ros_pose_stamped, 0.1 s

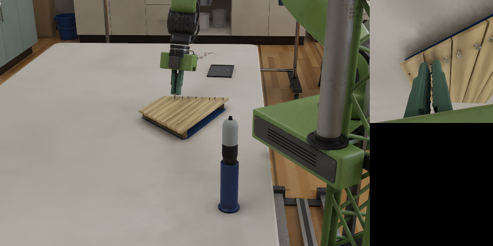R 595 235 800, -19 22 -96, -77 -63 1, 6. Base. Camera -818 944 1381, 81 -43 -39, -47 -88 -2
pose: {position: {x: 0.5950, y: 0.2354, z: 0.7997}, orientation: {x: -0.894, y: 0.423, z: 0.136, w: 0.061}}
gripper: {position: 0.0059}
base: {forward: 0.0000, left: 0.0000, turn_left: 0.000}

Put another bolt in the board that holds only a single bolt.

pose: {position: {x: 0.5957, y: 0.2362, z: 0.7957}, orientation: {x: -0.894, y: 0.423, z: 0.136, w: 0.061}}
gripper: {position: 0.0004}
base: {forward: -0.0001, left: 0.0000, turn_left: 0.000}
